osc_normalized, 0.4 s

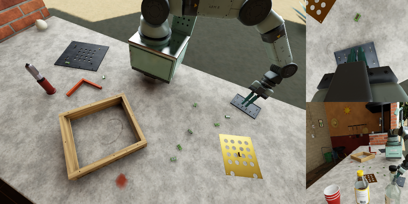R -2 543 38, 48 -20 -85, -39 -92 0, 11. Camera 604 231 644, -51 -19 -84, -44 89 6

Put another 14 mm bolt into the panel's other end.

[-0.009, 0.008, -0.039, -0.087, -0.202, -0.003, 0.77]
